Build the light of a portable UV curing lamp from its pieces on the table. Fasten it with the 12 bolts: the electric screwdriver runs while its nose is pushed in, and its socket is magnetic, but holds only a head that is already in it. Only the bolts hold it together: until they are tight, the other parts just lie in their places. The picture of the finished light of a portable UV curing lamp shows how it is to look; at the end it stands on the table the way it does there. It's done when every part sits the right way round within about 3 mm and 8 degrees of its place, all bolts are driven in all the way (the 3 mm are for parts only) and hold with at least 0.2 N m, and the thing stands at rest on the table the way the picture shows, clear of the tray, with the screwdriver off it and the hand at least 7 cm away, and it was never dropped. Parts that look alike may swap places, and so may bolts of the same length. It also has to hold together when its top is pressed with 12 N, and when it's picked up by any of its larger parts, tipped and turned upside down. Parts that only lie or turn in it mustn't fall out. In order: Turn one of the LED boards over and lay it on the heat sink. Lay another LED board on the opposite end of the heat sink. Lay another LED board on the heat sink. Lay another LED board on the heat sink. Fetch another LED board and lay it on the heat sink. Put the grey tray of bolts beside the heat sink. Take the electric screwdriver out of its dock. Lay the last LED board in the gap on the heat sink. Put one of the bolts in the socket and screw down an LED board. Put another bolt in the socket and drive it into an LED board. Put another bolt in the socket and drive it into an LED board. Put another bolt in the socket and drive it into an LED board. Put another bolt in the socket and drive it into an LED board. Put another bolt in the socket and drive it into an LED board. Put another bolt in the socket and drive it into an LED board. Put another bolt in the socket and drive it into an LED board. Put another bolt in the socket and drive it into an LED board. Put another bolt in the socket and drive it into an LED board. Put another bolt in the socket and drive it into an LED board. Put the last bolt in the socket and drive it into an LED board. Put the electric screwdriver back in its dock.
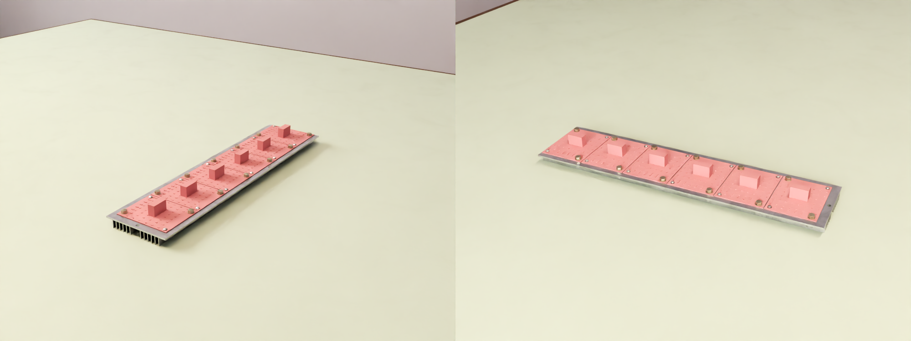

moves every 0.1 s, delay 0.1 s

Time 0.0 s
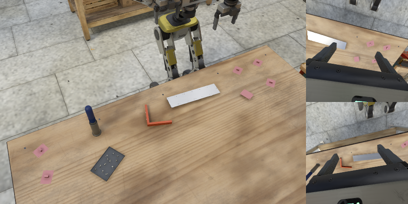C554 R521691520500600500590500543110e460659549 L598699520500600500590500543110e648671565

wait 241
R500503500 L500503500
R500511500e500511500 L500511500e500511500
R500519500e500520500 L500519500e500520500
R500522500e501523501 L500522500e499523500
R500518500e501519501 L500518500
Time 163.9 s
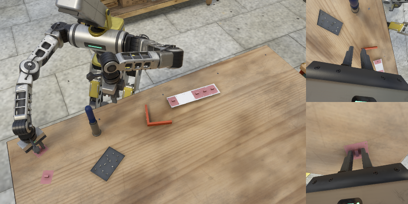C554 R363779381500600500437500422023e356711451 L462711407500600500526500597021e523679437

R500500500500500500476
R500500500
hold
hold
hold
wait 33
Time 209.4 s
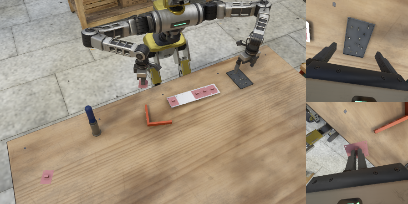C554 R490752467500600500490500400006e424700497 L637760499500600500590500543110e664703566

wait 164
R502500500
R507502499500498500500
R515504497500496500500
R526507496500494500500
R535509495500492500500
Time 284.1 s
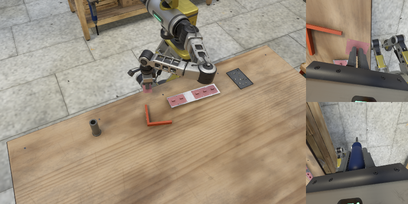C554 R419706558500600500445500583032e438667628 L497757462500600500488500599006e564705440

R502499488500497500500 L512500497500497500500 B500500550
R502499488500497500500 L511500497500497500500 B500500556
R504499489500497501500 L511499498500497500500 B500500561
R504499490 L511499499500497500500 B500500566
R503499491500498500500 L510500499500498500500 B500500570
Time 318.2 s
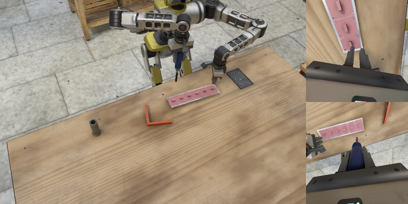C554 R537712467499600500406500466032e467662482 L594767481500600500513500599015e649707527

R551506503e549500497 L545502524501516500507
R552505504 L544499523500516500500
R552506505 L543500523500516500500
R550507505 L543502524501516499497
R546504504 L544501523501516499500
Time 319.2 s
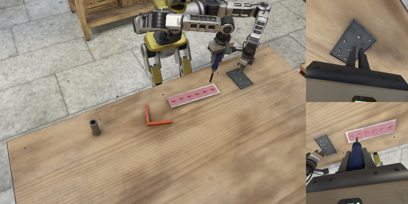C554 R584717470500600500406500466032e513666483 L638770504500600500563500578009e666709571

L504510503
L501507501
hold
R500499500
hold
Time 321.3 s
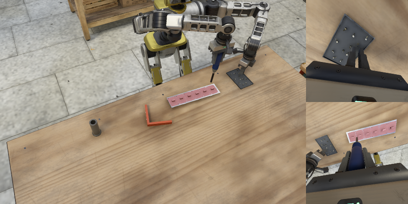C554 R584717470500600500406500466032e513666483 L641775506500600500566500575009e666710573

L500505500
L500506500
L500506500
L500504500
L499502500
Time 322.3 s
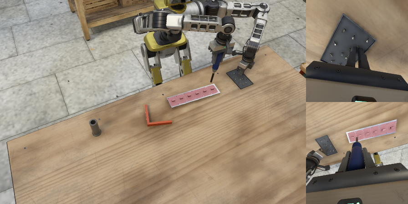C554 R584717470500600500406500466032e513666483 L641779506500600500567500574009e666711572

L500500500
hold
hold
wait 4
L500500501500500500491
hold
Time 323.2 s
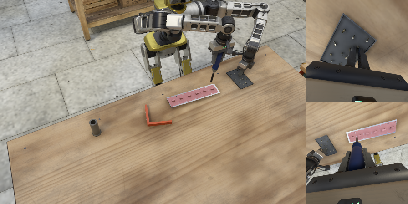C554 R584717470500600500406500466032e513666483 L641779506500600500567500574009e666711572

hold
hold
hold
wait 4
L500498500
L500495500
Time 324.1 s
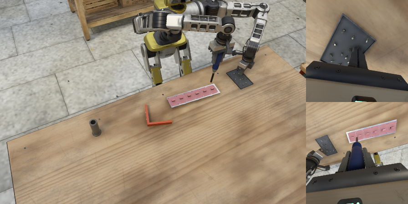C554 R584717470500600500406500466032e513666483 L641779506500600500567500574001e666711572

L499489499501499500500
L496485497502496501500
L489482493503491504500
L481482488505486507500
L472484482506479511500
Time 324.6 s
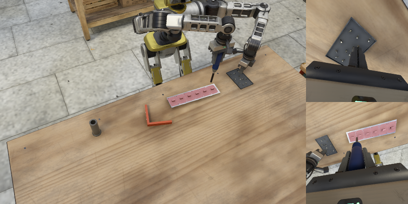C554 R584717470500600500406500466032e513666483 L637772504496600503560500580001e666710570

L465487478507474514500
L462488476506472517500
L461489474505472519500
L462490474504475524500e497505487
L464493475502480529500
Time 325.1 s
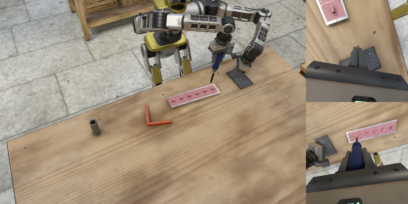C554 R584717470500600500406500466032e513666483 L618765492463593506515500599001e664710557

L466495475500485534500
L468496476499489539500
L469497477497491542500
L469498478496492542500
L470498481495493539500
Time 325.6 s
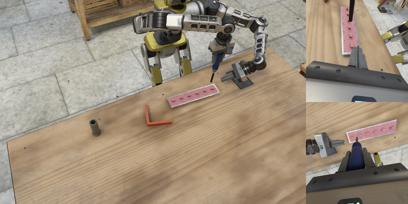C554 R584717470500600500406500466032e513666483 L600762479413548493491499600001e662722553

L473498483494494534500
L477498486495496525500e486529492
L482497490497497516500
L487497494499498509500
L492498498
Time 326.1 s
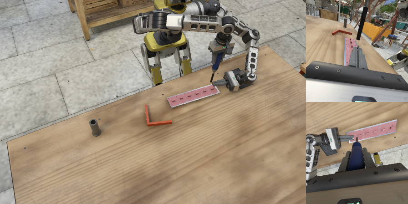C554 R584717470500600500406500466032e513666483 L587761471401501483483500599001e655739549

L496499500
hold
L500500500
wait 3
L500500500499500500500
hold
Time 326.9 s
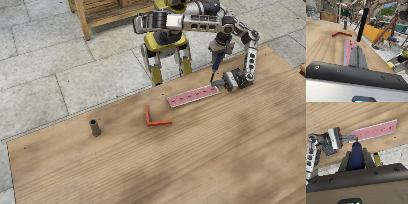C554 R584717470500600500406500466032e513666483 L586760471401500483483499599001e654741548

hold
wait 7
L499500500500500500509
L495499499
L492498498
L492497497500500500509
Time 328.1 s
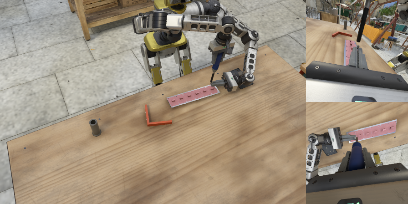C554 R584717470500600500406500466032e513666483 L585760471401500483483500599002e654741548

L495496498
L498494499
L500494500
L500495500500500500509
L500495500
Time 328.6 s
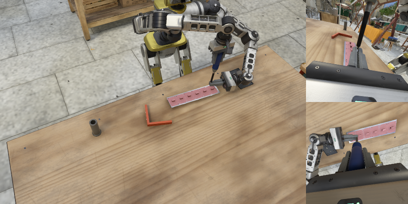C554 R584717470500600500406500466032e513666483 L583758470401500483483500599003e654740547

L500496500500500501509
L500496500
L500496500
L501495500
L502495500
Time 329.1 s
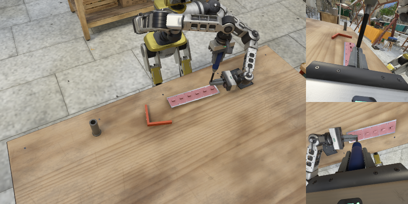C554 R584717470500600500406500466032e513666483 L583757470401500483483500599003e654740547

L502495500
L501495500
hold
hold
L499498500
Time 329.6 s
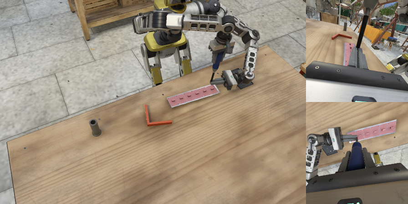C554 R584716470500600500406500466032e513665483 L584756470401500483483500599003e654739548

L499499500
L499501500
L500502500500500500500
hold
L500500500
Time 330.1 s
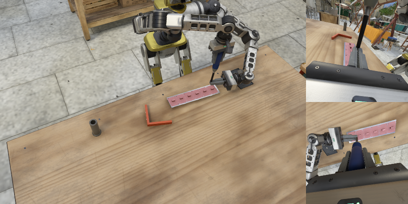C554 R584717470500600500406500466032e513665483 L583757470401500483483500599003e654740547

hold
hold
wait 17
L500499500500500501514
L500499500500500501510
L500501501500500500500
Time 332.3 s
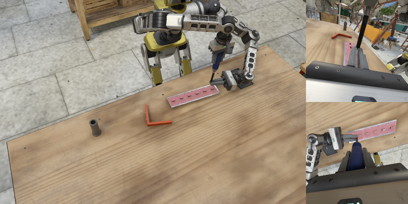C554 R584717470500600500406500466032e513666483 L583756470401500483483500599016e654740547

hold
L501502500
L502503500
L503504500
L503505500500500499500
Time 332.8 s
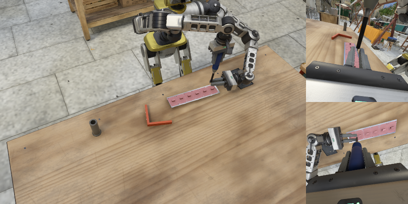C554 R584717470500600500406500466032e513666483 L584757470401500483483500599012e654740547

R497499500 L501504500500500498500
R492501499
R485503497
R478505495
R470506493 L494501498501499498500
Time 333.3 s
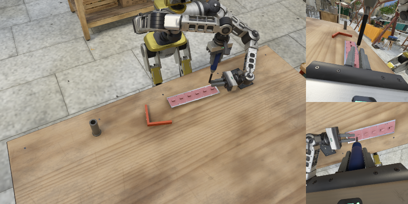C554 R581718470500600500406500466032e509665482 L584758470401501483483500599012e654740547

R463507493 L483504494501499494500
R459508492 L472505490501499491500
R457509491 L465505488502498490500e495491482
R457509490 L461506487503498489500
R457508490 L460507487503498488500
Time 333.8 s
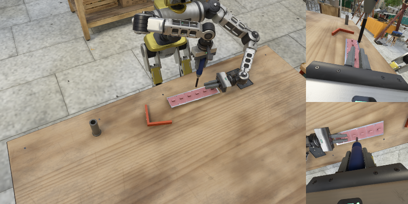C554 R561723466500600500406500466032e489665477 L574760466403513482481500598012e652738542

R457508490 L460507487502498488500
R458508491e461506503 L461507488502498488500
R459508491 L461507488503498488500
R461508492 L462507488503497488500
R466509493 L462507488503497488503
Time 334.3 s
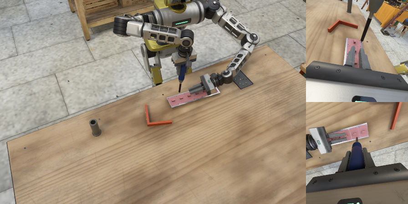C554 R538728461500600500406500466032e467669478 L552764460409535480478500598012e645730527

R473510495 L462507489503498489500e470469466
R482511497 L466508489502498490494
R491511498 L474510491502499492500
R497509499 L483511495501499495494
R500506500 L492511498
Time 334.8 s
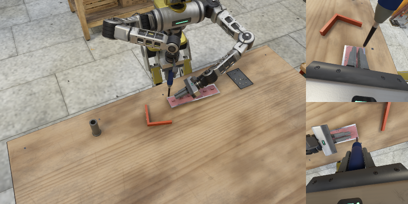C554 R525734458500600500406500466032e456674479 L533769454418553479475500597006e630717511

R501503501 L497508499500500499500
L499505500
R500499500 L500504500
hold
hold
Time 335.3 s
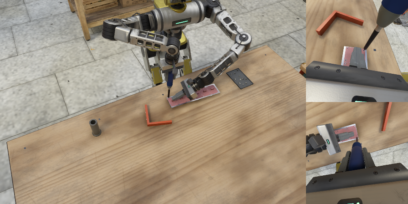C554 R525736459500600500406500466032e456674479 L530772453419554478475500597000e627718510

hold
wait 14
R500500500
R500501500
R500501500
R500502499
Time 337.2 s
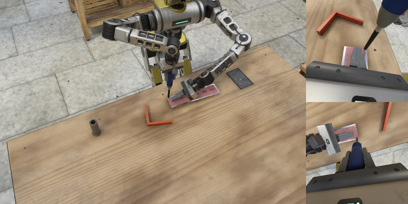C554 R525736459500600500406500466032e456675479 L531772453419554478474500597000e627718510

R500502499
R500502499
R500502500
R500502500
R500501500
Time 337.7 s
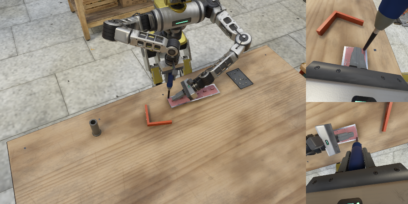C554 R525738458500600500406500466032e456675478 L531772453419554478474500597000e627718510

hold
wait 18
R500501500
R500502501
R500503501
R500504501
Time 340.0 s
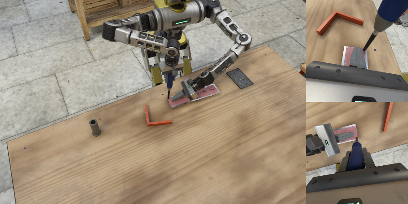C554 R525739459500600500406500466032e456675478 L531772453419554478474500597000e627718510

hold
R500504500
hold
R500504500
hold
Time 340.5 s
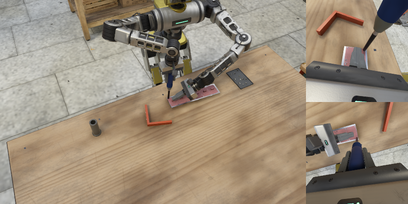C554 R525739459500600499406500466032e456676478 L531772453419554478474500597000e627718510

R500504500
hold
hold
R500504500
hold
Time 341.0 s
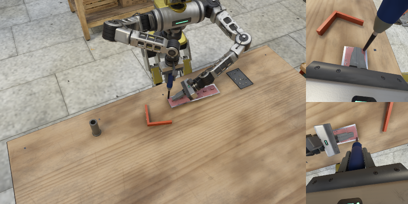C554 R525739459500600500406500466032e456676478 L531772453419554478474500597000e627718510

hold
hold
hold
R500504500
hold
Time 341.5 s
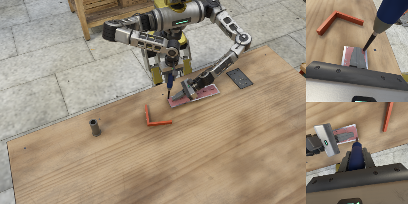C554 R525739459500600500406500466032e456676478 L531772453419554478474500597000e627718510

hold
hold
R500504500
hold
hold
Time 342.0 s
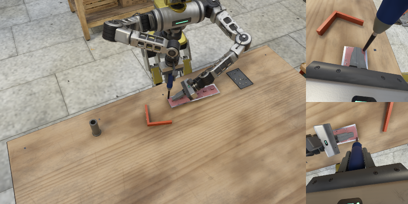C554 R525740459500600500406500466032e456676478 L531772453419554478474500597000e627718510

hold
R500504499
hold
hold
R500504500
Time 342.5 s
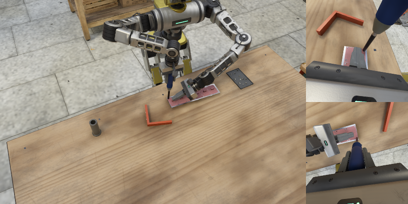C554 R525740459500600500406500466032e456676478 L531772453419554478474500597000e627718510

hold
R500504500
hold
hold
R500504500
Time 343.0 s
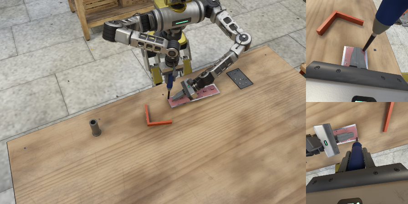C554 R525740459500600500406500465032e456676478 L531772453419554478474500597000e627718510

hold
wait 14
R499504500
hold
hold
R500504500
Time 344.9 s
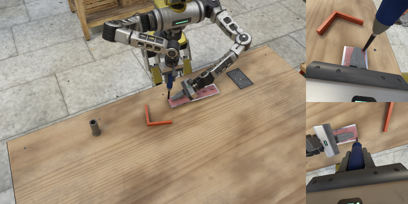C554 R525740459500600500406500466032e456676478 L531772453419554478474500597000e627718510

hold
R500502500
R499498500
R499494500
R499490500
R500482500 L501503502
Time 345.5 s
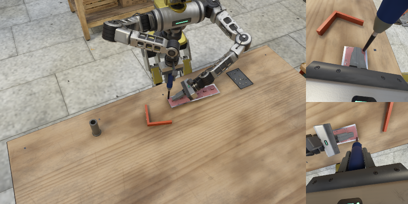C554 R525739459500600500406500466032e456676478 L531772453419554478474500597000e627718510

R501481500 L501501502
R501484499e502493505 L501498501
R500488500 L500493501
R500491500 L500489501
R500494500 L500489501
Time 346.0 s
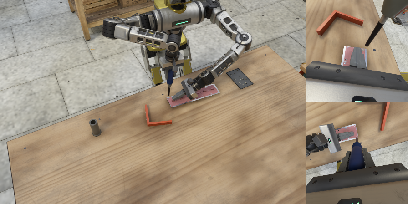C554 R525731458500600500406500466032e456673480 L531771454419555479475500597000e627717510

R500497500 L500492501
L499495500
hold
hold
hold
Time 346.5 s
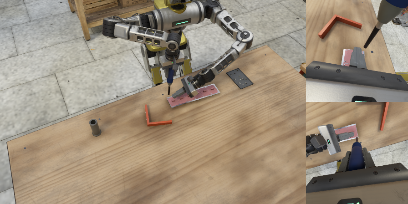C554 R525730458500600500406500466032e456673480 L531767454419555479475500597000e627714510

hold
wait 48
L504499502501499499500
L510498504501498497500
L519498506502497493500
L528498509503495490514
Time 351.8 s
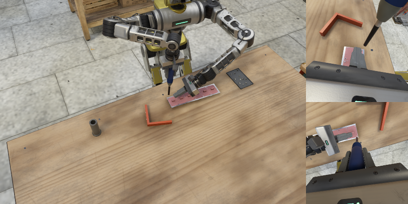C554 R525730458500600500406500466032e456673480 L533767455421557478473500596000e629712510

R504498501 L537496512504494487506
R510497502 L544495515506493485500
R518494504 L547494516507492484500e501445516
R526492506 L547495516507492483506
R535491509 L547495516508493483500
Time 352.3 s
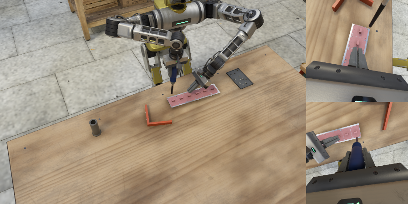C554 R531728459500600500406500466032e460671479 L555764462442577475460500592002e633687516

R543490511 L547496516509493484500
R546490511 L547496515509492484500e499474518
R546490510e543490501 L547496516509492484500e505484517
R545489510 L547498515509490486500e513494517
R545488510 L546501515508487488500e518502516
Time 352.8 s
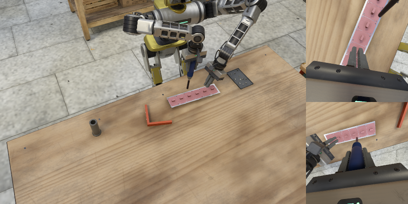C554 R554724465500600500406500466032e481666477 L581762470470594482447500585006e633670526

R544489510 L546504516507484491500e522508517
R544489509 L545505516506481493500e525511519
R541490509 L545507517506478495500e527516521
R536492507 L545508517506477496500e528521523
R527494505 L546509517505477496500e528524525
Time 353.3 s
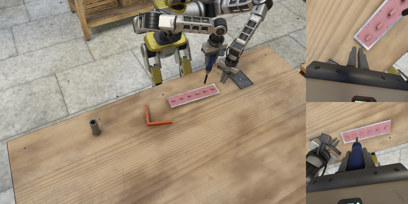C554 R577718469500600500406500466032e504664480 L606764478489598487421499561006e646675537

R518495504 L547509516505477497500e526527526
R509497502 L547508516505476497500e523529527
L548507517506476498500e520529527
L545507516506478498500e516527524
L542509514505480499500
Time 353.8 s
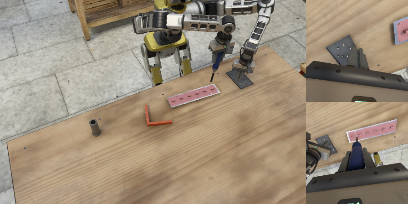C554 R584717471500600500406500466032e513666483 L631769487498600494402499522006e660689551

R500499500 L533511511504483499500
L524511508504487499500
L514509505502492499500
L506507502501497500500
L502504501
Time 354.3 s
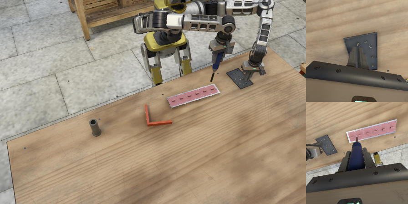C554 R584717471500600500406500466032e513665483 L645774491500600500400500497006e663696557

L500502500500500500500
hold
hold
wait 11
L500501500
L499502500
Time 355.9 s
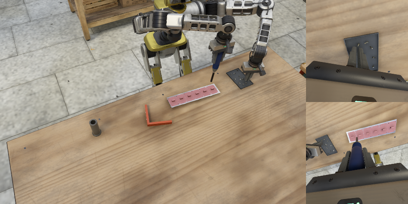C554 R584717471500600500406500466032e513665483 L645775491500600500400500497006e663696557

L499504500e501506500
L499506500
L500507500500499500500
L500506500e501507500
L500506500
